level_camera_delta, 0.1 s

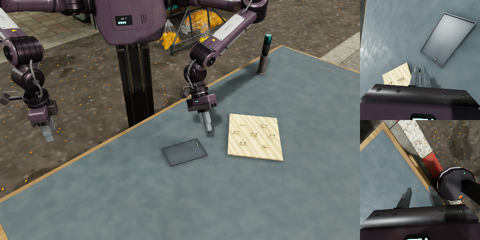R -426 616 686, 0 100 0, -23 0 97, 44. L 98 701 804, 22 81 -54, -68 52 51, 6. Base. Camera 772, 0 64 77, 100 1 0

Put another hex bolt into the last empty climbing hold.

R500500500 L527502518517516487494 B500500500
